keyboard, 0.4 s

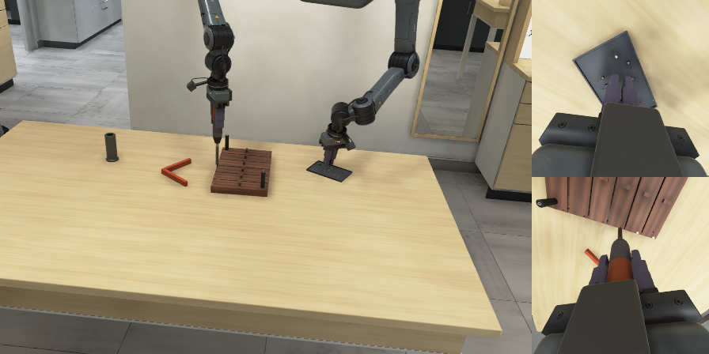R -127 681 1616, 0 100 0, 41 0 -91, 34. L 285 852 1708, -8 98 20, 94 0 35, 8. Base. Camera 893, 3 48 88, 100 -6 0

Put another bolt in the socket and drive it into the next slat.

R> a2 f11 s1 x34
